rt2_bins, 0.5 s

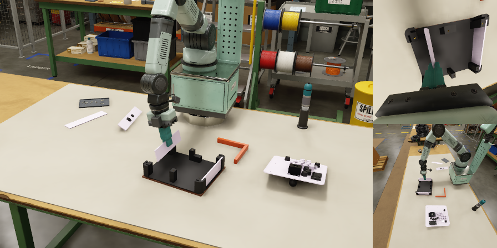R 456 5 106, 3 22 -98, 14 97 22, 2. Camera 1645 509 829, -84 -31 -45, -34 94 0

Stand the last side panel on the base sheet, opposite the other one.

0 125 101 120 91 134 128 255
